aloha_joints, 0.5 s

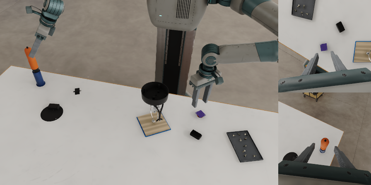R joints 117 91 -118 128 -125 99 -75, 436 -630 978, 19 -54 -82, -94 -34 0, 81. L joints 86 45 -105 129 -104 78 130, 449 191 834, 0 0 -100, 68 -73 0, 51. Torso joints 688. Base. Camera 1274 125 1626, -71 -19 -68, -26 97 -1
[1.498, 0.778, -1.835, 2.260, -1.816, 1.360, 2.262, 0.40, 2.037, 1.584, -2.065, 2.237, -2.176, 1.731, -1.306, 0.63, 0.688, 0.000, 0.000, 0.000]

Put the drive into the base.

[1.498, 0.777, -1.835, 2.260, -1.817, 1.361, 2.264, 0.40, 1.990, 1.587, -2.089, 2.235, -2.219, 1.677, -1.277, 0.59, 0.688, 0.000, 0.000, 0.000]
